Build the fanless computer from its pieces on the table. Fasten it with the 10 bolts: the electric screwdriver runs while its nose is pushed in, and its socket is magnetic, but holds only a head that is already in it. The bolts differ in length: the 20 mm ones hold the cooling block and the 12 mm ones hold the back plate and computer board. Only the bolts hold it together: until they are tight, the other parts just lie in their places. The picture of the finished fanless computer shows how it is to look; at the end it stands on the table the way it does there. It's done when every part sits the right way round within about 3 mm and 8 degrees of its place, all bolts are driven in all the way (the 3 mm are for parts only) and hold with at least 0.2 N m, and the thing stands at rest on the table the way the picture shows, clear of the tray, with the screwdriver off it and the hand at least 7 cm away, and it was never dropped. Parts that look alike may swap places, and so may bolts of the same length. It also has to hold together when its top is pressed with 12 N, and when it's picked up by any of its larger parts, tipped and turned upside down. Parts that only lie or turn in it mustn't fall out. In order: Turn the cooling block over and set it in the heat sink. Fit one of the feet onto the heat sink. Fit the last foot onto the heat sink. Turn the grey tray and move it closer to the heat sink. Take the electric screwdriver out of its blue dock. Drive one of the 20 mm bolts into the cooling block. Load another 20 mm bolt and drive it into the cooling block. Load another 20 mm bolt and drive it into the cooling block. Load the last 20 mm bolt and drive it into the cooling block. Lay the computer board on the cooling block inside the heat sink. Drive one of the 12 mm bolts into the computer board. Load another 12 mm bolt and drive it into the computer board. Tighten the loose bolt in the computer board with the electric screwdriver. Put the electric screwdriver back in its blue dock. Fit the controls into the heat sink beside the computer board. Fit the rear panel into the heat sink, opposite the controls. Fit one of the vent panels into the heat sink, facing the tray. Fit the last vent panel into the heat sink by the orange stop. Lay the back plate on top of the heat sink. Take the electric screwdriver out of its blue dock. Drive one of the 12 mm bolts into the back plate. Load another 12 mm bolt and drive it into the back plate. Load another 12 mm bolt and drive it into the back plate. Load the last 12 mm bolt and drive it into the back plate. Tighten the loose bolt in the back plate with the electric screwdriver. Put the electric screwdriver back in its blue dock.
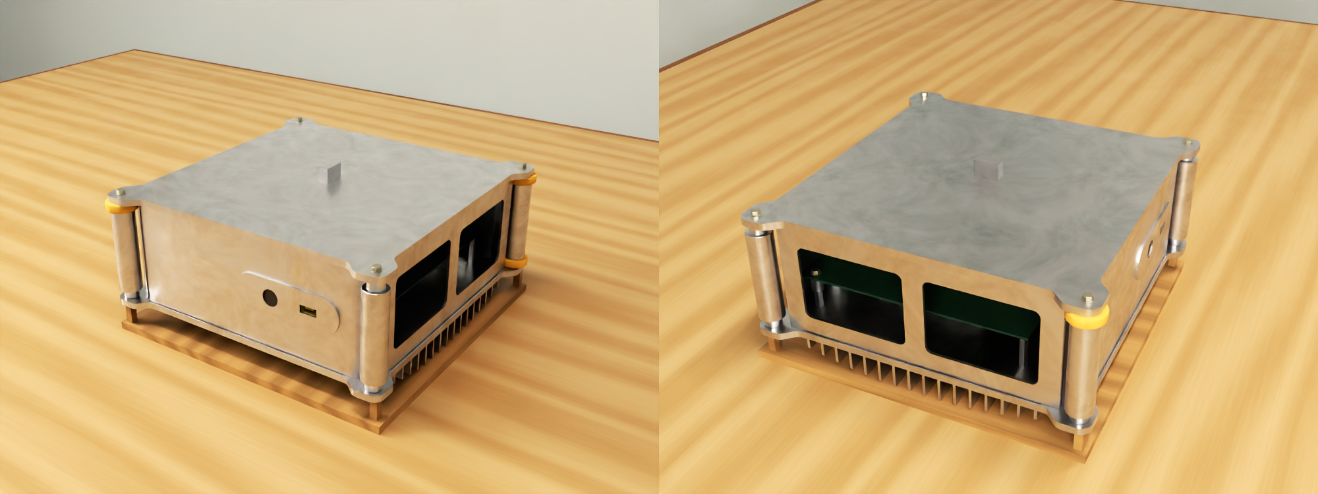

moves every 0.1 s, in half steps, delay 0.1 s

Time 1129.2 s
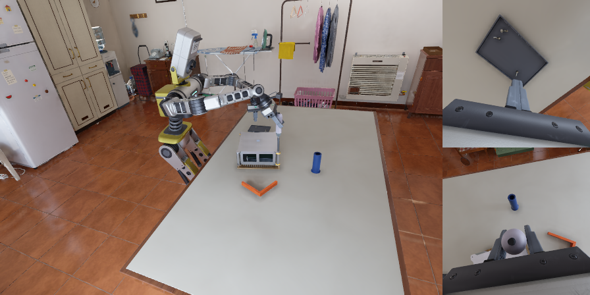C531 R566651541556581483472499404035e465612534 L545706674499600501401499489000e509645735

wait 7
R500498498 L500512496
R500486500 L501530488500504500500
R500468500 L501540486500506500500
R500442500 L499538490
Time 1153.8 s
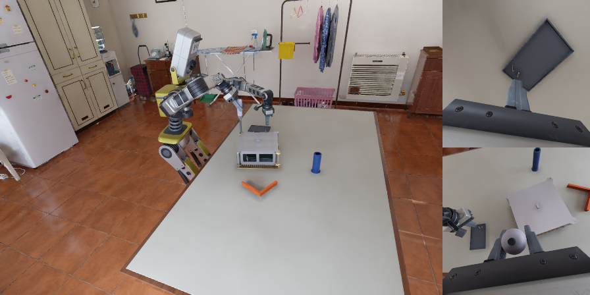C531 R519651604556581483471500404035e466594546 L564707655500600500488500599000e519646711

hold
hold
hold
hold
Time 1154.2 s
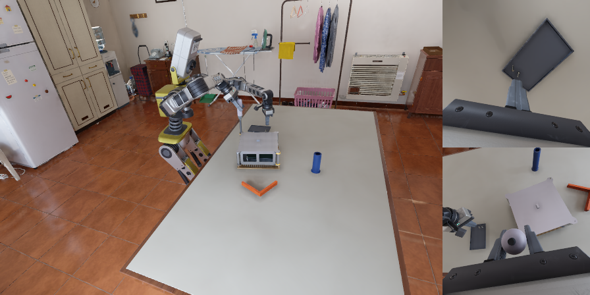C531 R519651604556581483471500404035e466594545 L564707655500600500488500599000e519646711

R500508500
hold
R500508500
hold
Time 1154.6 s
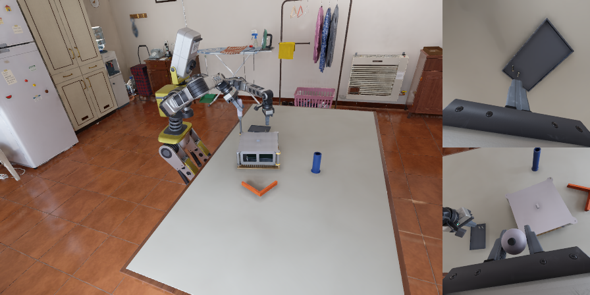C531 R519651604556581483471500404035e466594545 L564707655500600500488500599000e519646711

R500508500
hold
hold
hold
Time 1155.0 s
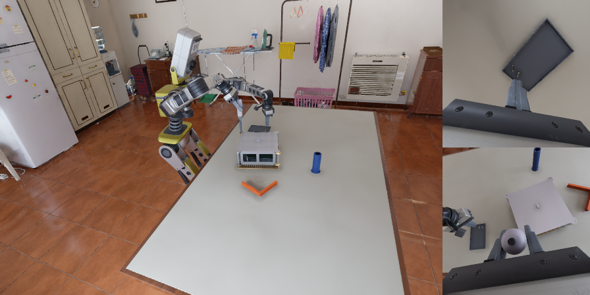C531 R519651604556581483471500404035e466594545 L564707655500600500488500599000e519646711

hold
R498508500
hold
hold
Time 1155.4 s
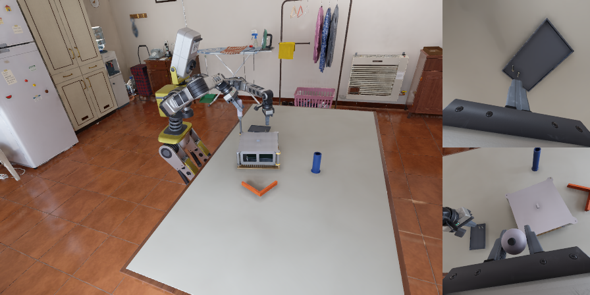C531 R519651604556581483471500404035e466594545 L564707655500600500488500599000e519646711

R500506500500500502500
R500508500
hold
hold
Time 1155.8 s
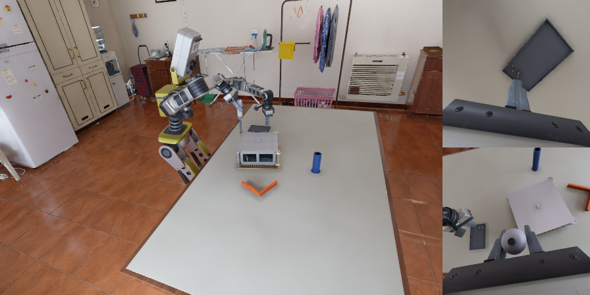C531 R519651604556581483471500404035e466594545 L564707655500600500488500599000e519646711

hold
hold
hold
R500508500
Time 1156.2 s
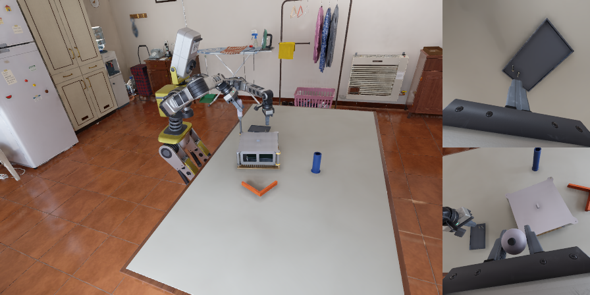C531 R519651604556581483472500404035e466594545 L564707655500600500488500599000e519646711

hold
hold
R498508500
hold
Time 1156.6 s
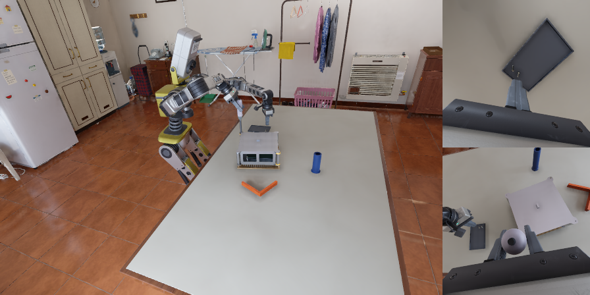C531 R519652604556581483471500404035e466594546 L564707655500600500488500599000e519646711

hold
hold
R500510500
hold
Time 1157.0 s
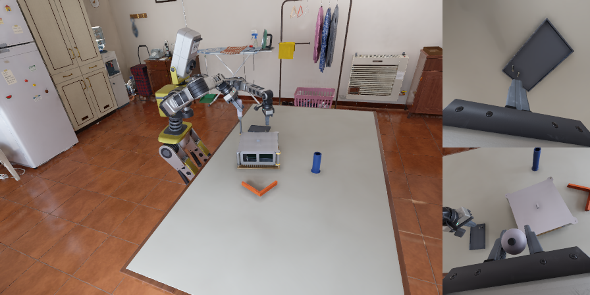C531 R519652604556581483471500404035e466594546 L564707655500600500488500599000e519646711

hold
hold
hold
hold
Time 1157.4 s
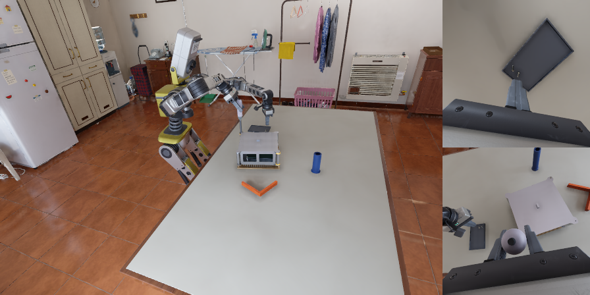C531 R519652604556581483471500404035e467595546 L564707655500600500488500599000e519646711

R498510500
hold
hold
hold
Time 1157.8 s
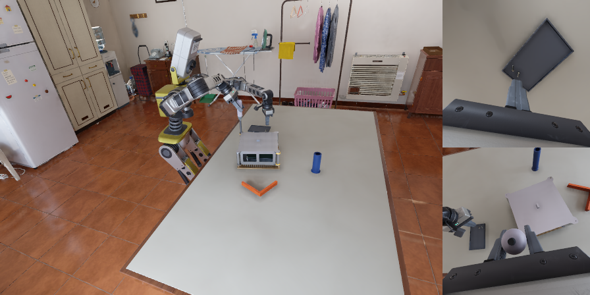C531 R519652604556581483471500404035e467595546 L564707655500600500488500599000e519646711

hold
hold
hold
hold
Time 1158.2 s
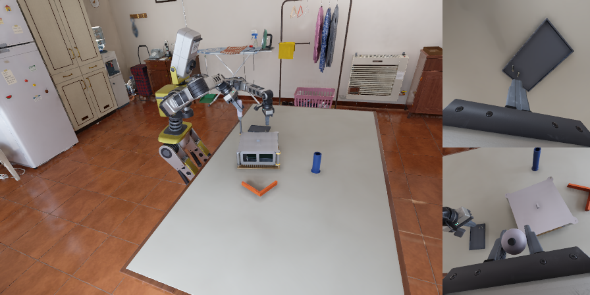C531 R519652604556581483471500404035e467595546 L564707655500600500488500599000e519646711

hold
hold
hold
hold
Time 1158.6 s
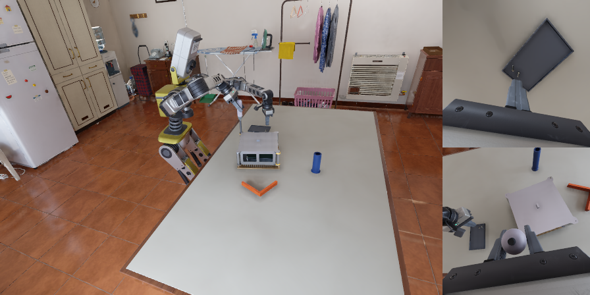C531 R519652604556581483471500404035e467595546 L564707655500600500488500599000e519646711

hold
hold
hold
hold
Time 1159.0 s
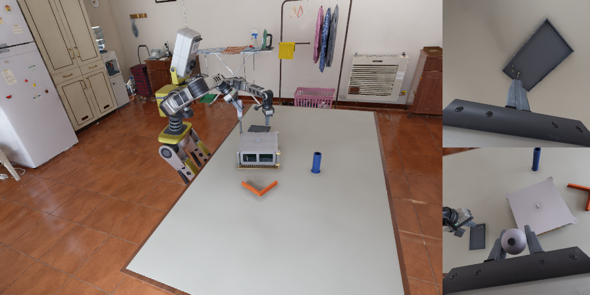C531 R519652604556581483471500404035e467595546 L564707655500600500488500599000e519646711

hold
hold
hold
hold
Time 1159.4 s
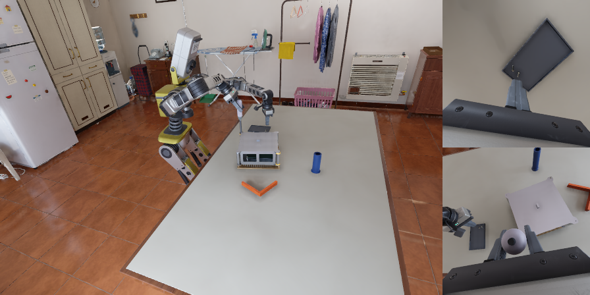C531 R519652604556581483471500404035e467595546 L564707655500600500488500599000e519646711

hold
hold
hold
hold
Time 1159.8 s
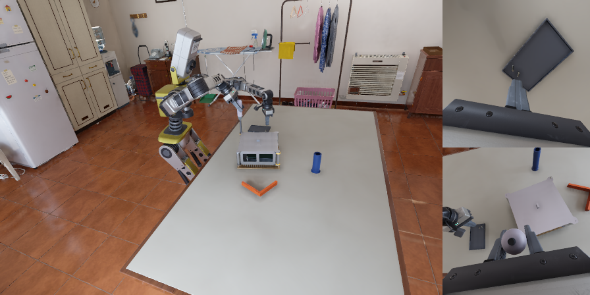C531 R519652604556581483471500404035e467595546 L564707655500600500488500599000e519646711

hold
hold
hold
hold
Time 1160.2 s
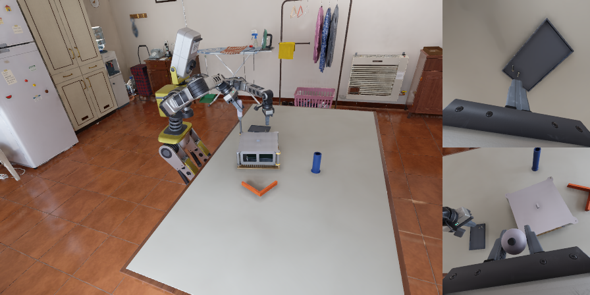C531 R519652604556581483471500404035e467595546 L564707655500600500488500599000e519646711

hold
R500504500 L498510500500504500500
R500492500 L492524501500508500500
R498474500 L488536499500510500500
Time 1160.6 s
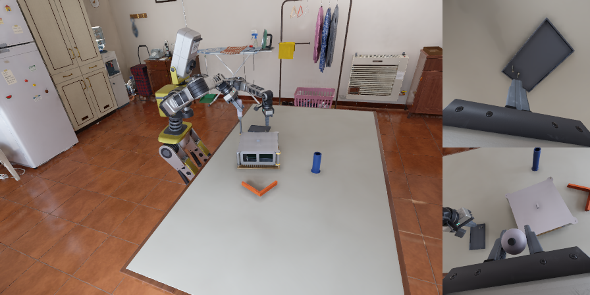C531 R519651604556581483471500404035e466594546 L563708655500600500490500600000e519647711

R498456500 L488538497500508500500
R498446500 L490530499500506500500
R502458500 L496520500
R502476500 L498514502
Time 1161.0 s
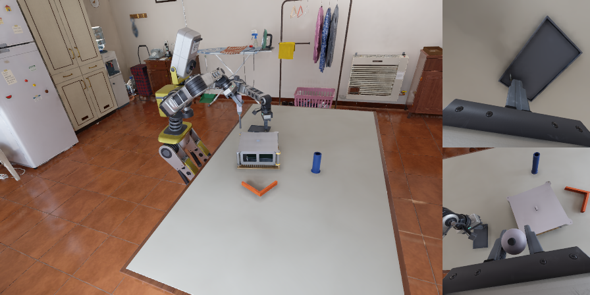C531 R519643604555582483471500404035e464592545 L561715655500600500496500600000e518650711

L497508506
L493504513
L489504515
L487502515
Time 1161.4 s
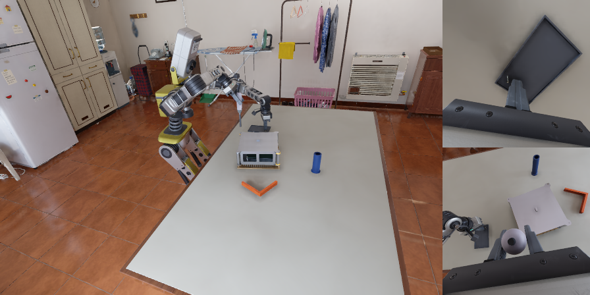C531 R519641604555582483471500404035e464591546 L560716657500600500496500600000e517650713

L488502517
L491500513
L495494509
L502480502500500502514
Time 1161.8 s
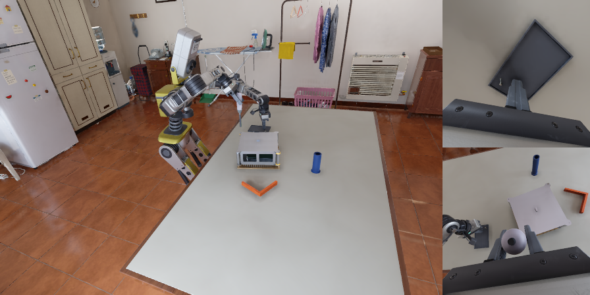C531 R519641604555582483471500404035e464591546 L558716660500600500496500600000e516650717

L512460499500500500507
L516454497500500500497
L514464497
L510478495
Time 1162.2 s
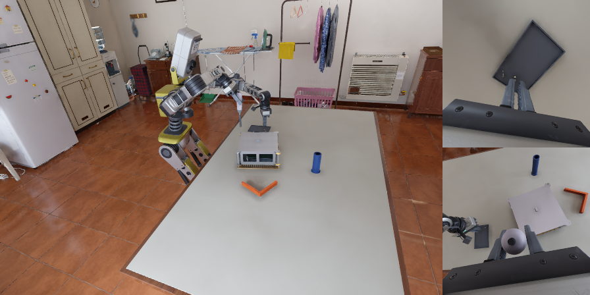C531 R519641604555582483471500404035e464591546 L560708660499600500496500600009e517647717

L504490498
hold
hold
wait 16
L500504500
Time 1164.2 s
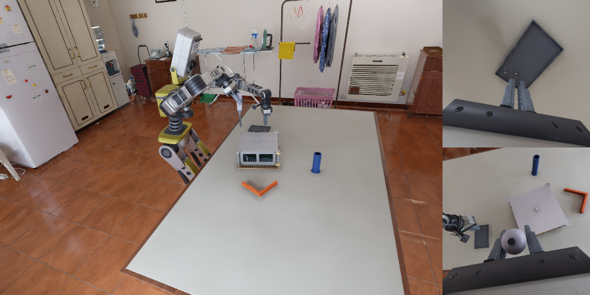C531 R519641604555582483471500404035e464591546 L561707659499600500495500600009e518646716

L502518500500502500500
L502532498500506500500
L500540500
L500540500500504500500
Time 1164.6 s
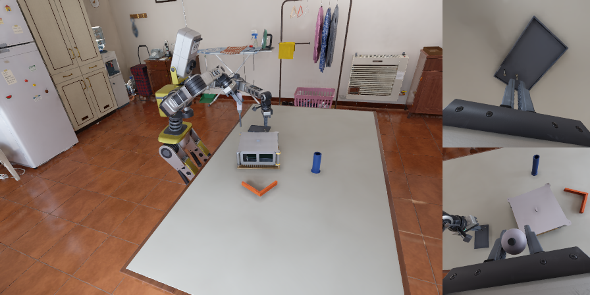C531 R519641604555582483471500404035e464591546 L561711659499600500498500600009e518648715

L500532500
L500522498
L500514500
L502508500
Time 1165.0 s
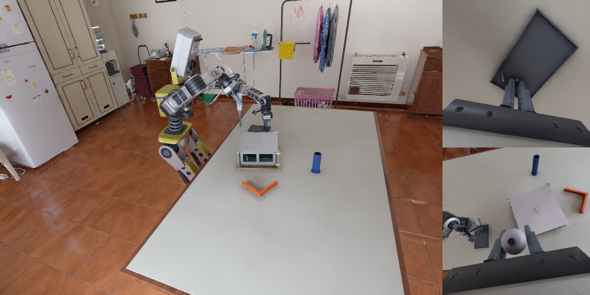C531 R519641604555582483471500404035e464591546 L561717659499600500499500600009e517651714

R500498500
hold
L500508502500500500497
hold
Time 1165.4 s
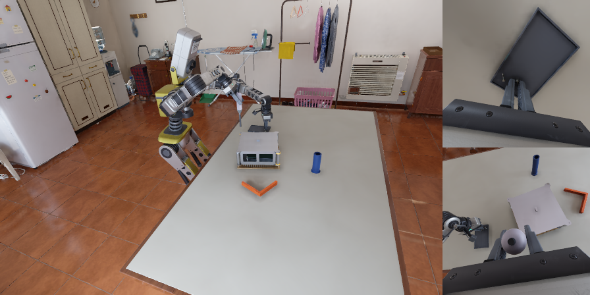C531 R519641604555582483471500404035e464591546 L561717659499600500499500600009e517651713

hold
hold
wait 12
L500508502500498500503
hold
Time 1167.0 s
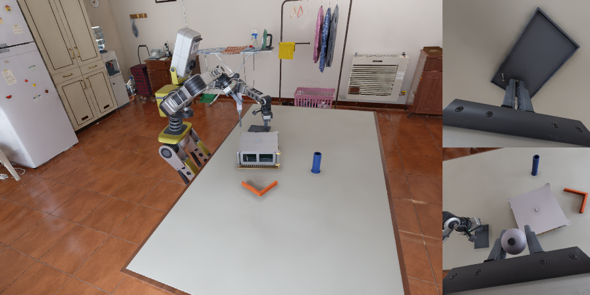C531 R519641604555582483471500404035e464591546 L562717659499600500499500600006e517651714

L498508500500500500500
L498506500
L500502500
hold
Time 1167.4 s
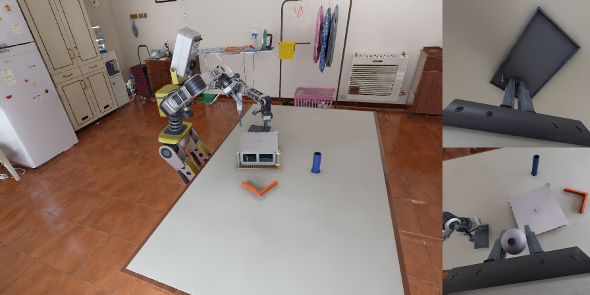C531 R519641604555582483471500404035e464591546 L561718659499600501499499600008e517651714

hold
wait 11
L500494500
L500480502
L501460506500496500500
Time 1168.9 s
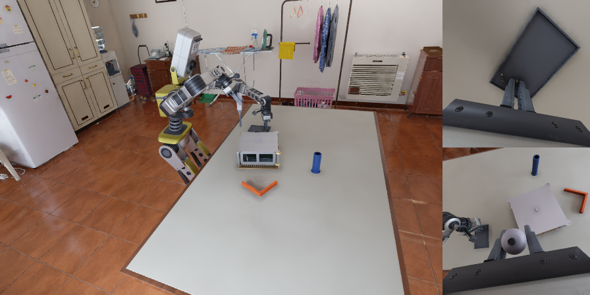C531 R519641604555582483471500404035e464591546 L561717659499600500499500600008e517651714

L501442512500488500500
L500434520500480500500
L500436526500474500500e497466528
L500448526500476500500
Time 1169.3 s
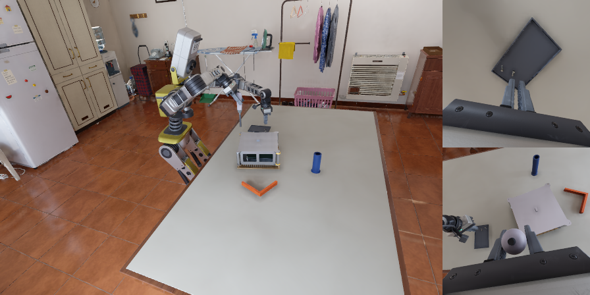C531 R519641604555582483471500404035e464591546 L561705662500600500488500599008e517646718

L500464520500482500500
L499480512500490500500
hold
hold
